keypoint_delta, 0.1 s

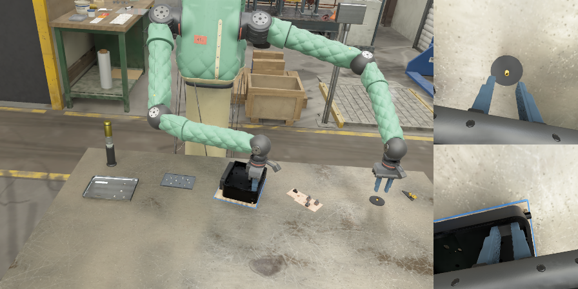R 216 969 1286, 1 100 1, -31 1 -95, 18. L 777 973 1320, 0 100 -1, -100 0 4, 34. Base. Camera 1041, 3 51 86, 100 -5 0

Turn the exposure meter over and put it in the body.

R500501500504499514495500485 L500500500 B500500500
